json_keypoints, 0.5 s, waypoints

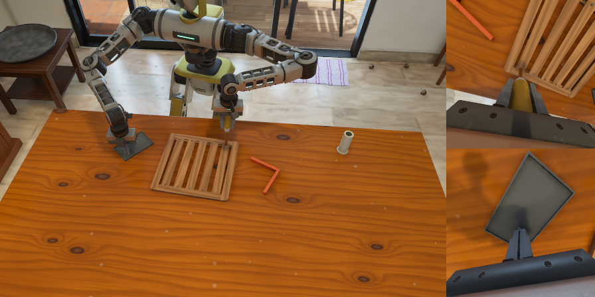R 498 -139 15, 0 0 -100, -32 95 0, 2. L 328 252 141, 2 -3 -100, 34 -94 3, 31. Base. Camera 1267 555 1171, -61 -21 -77, -32 95 0
{"right": {"points": [498.1, -139.3, 135.5, 501.1, -149.2, 15.4, 494.2, -128.7, 15.5]}, "left": {"points": [326.0, 255.3, 261.2, 337.1, 227.9, 142.1, 319.6, 276.0, 140.5]}, "base": [0.0, 0.0, 0.000]}

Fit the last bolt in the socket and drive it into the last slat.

{"right": {"points": [497.7, -155.2, 163.2, 494.1, -149.4, 43.0, 491.6, -129.7, 45.6]}, "left": {"points": [305.5, 331.2, 248.9, 324.4, 273.7, 143.2, 310.9, 310.0, 129.1]}}
